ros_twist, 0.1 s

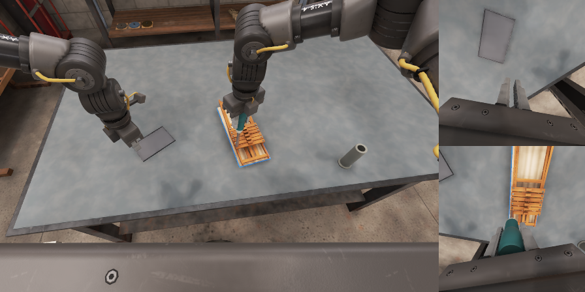R 527 -67 187, 1 0 -100, 54 -84 0, 34. L 461 262 152, 0 0 -100, -70 -71 0, 9. Base. Head 0 58. Camera 120 0 694, 53 0 -85, 0 -100 0

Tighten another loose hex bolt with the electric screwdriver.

right_twist: {linear: {x: 0.002, y: -0.001, z: 0.010}, angular: {x: 0.00, y: 0.00, z: 0.00}}
right_gripper: {position: 0.000}
left_twist: {linear: {x: 0.000, y: 0.000, z: 0.000}, angular: {x: 0.00, y: 0.00, z: 0.00}}
left_gripper: {position: 0.010}
cmd_vel: {linear: {x: 0.000, y: 0.000}, angular: {z: 0.00}}
head: {pan: 0.00, tilt: 0.00}
